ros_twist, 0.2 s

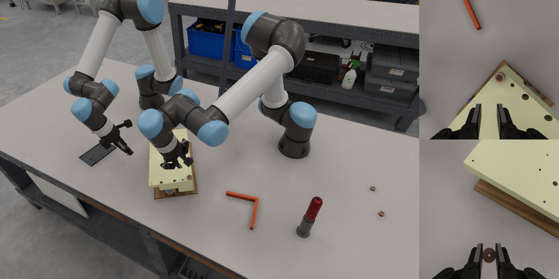R 490 -217 99, -29 22 -93, 41 91 9, 18. L 499 73 175, -35 5 -94, 90 -25 -35, 22. Camera 1020 484 911, -63 -35 -69, -46 89 -2

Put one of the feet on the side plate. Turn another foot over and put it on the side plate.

right_twist: {linear: {x: -0.030, y: 0.085, z: 0.044}, angular: {x: -0.15, y: -0.68, z: 0.12}}
right_gripper: {position: 0.012}
left_twist: {linear: {x: -0.008, y: -0.059, z: 0.029}, angular: {x: 0.11, y: 0.66, z: 0.17}}
left_gripper: {position: 0.034}
